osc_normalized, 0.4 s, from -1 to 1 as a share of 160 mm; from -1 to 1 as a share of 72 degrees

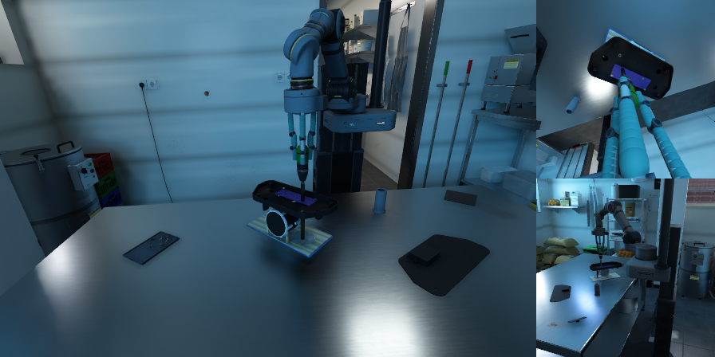R 539 -310 276, -3 2 -100, 37 -93 -3, 35. Base. Camera 1288 -438 512, -93 2 -37, 5 100 -5

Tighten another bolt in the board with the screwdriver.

[-0.003, 0.030, -0.011, 0.000, 0.000, 0.000, 1.00, 0.000, 0.000, 0.000]
